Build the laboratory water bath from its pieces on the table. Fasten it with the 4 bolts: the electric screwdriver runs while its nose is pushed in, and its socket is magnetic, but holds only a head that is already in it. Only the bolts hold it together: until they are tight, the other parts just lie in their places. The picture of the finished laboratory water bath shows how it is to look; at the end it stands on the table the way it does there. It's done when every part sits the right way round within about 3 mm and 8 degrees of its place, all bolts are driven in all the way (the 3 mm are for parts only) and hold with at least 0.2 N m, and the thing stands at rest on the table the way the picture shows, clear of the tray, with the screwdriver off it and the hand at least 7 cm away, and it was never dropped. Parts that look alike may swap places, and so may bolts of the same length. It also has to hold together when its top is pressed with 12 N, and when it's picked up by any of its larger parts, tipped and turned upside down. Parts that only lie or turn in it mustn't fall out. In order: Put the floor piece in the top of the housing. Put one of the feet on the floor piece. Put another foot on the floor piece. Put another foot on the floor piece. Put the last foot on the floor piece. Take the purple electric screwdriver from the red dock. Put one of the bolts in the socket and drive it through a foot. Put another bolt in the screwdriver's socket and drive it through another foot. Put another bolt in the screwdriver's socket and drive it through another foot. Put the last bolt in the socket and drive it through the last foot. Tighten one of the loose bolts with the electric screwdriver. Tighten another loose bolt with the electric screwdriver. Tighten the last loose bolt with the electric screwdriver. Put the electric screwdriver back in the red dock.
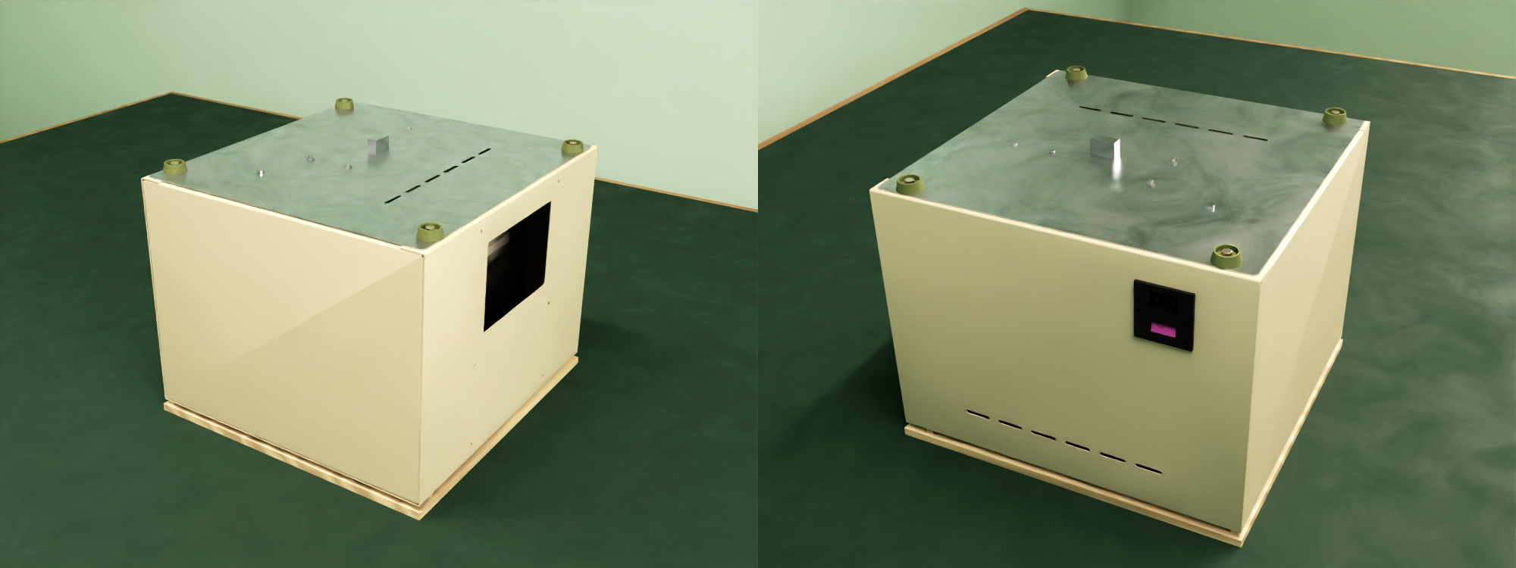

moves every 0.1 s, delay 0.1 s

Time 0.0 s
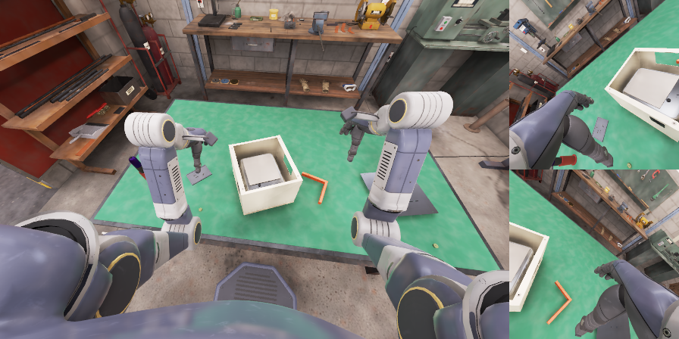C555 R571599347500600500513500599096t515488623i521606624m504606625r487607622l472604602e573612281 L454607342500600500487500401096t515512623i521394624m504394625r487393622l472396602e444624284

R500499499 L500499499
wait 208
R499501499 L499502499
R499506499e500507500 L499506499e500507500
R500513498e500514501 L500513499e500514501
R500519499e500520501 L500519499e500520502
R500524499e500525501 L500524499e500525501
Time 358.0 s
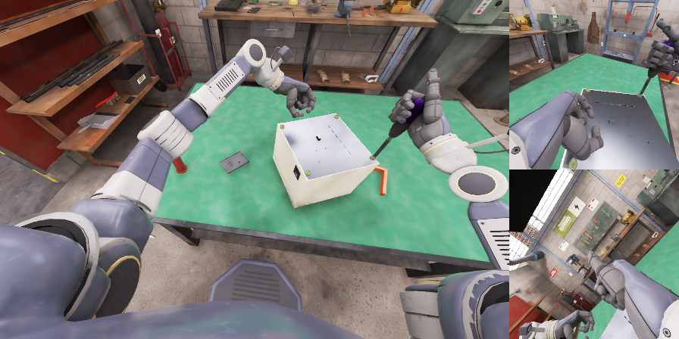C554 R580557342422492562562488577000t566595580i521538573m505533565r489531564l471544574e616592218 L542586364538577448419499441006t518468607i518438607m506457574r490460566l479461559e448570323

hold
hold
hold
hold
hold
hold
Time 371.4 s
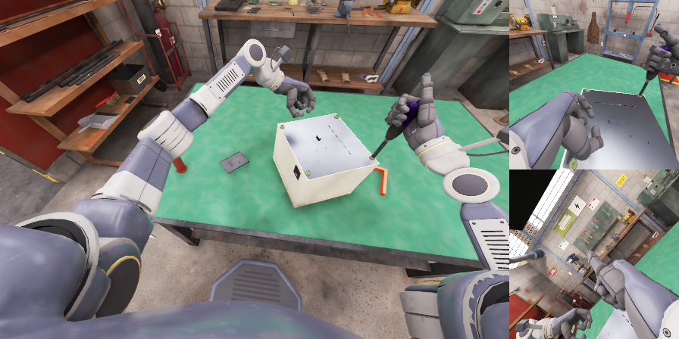C554 R580560342422493562562488577000t566595580i521537572m505532564r489530562l471544574e615596219 L542586364538577448419499441006t518468607i518438607m506457574r490460566l479461559e448570323

hold
hold
hold
hold
hold
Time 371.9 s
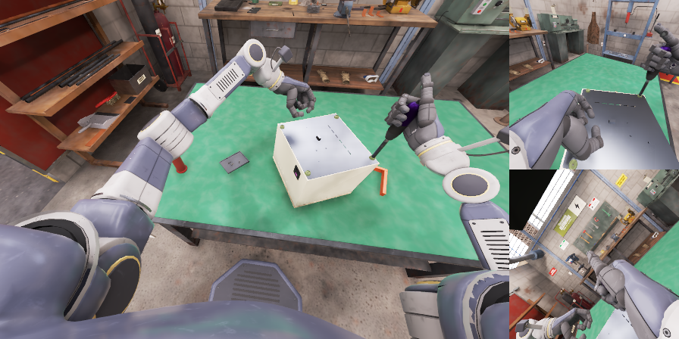C554 R580560342422493562562488577000t566595580i521537572m505532564r489530562l471544574e615596219 L542586364538577448419499441006t518468607i518438607m506457574r490460566l479461559e448570323

hold
hold
hold
R500500499
R500499499
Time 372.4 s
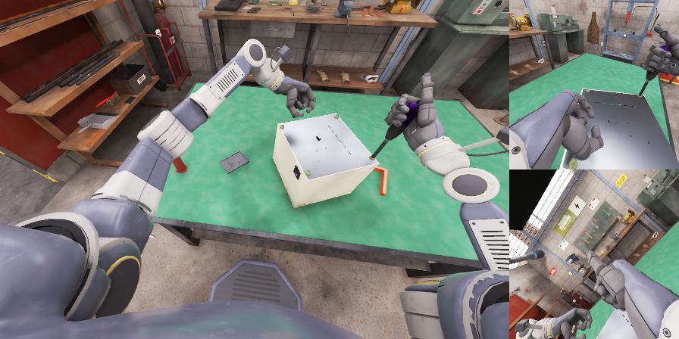C554 R580560342422493562562488577000t566595580i521537572m505532564r489530562l471544574e615596219 L542586364538577448419499441006t518468607i518438607m506457574r490460566l479461559e448570323

R500498499
hold
hold
R499499498
hold
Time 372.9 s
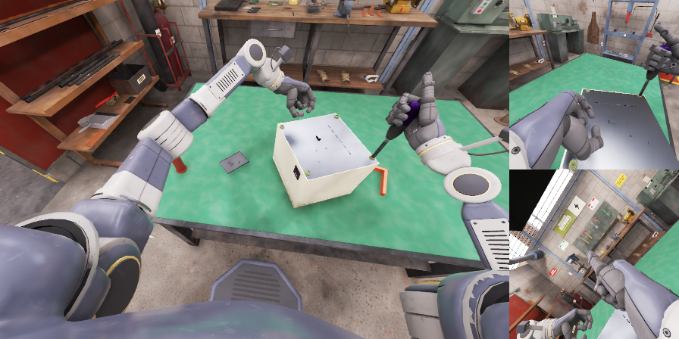C554 R580559342422492562562488577000t566595580i521537572m505532564r489530562l471544574e615595219 L542586364538577448419499441006t518468607i518438607m506457574r490460566l479461559e447570323

hold
hold
hold
R499497499
R499495499
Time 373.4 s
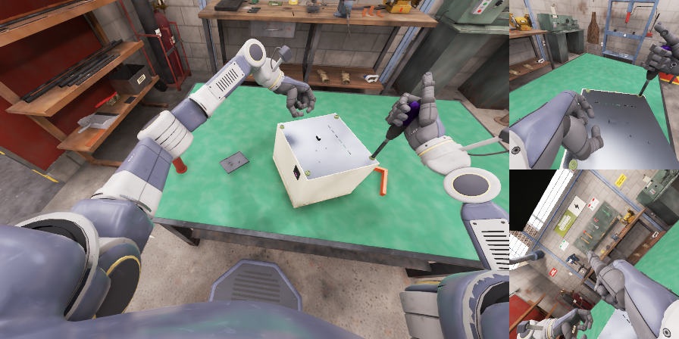C554 R580559342422492562562488577000t566595580i521537572m505532564r489530562l471544574e614596219 L542586364538577448419499441006t518468607i518438607m506457574r490460566l479461559e447570323

R499492498
R498491498
R498491499e508485501
R499491499e508486501
R499491499e507485501
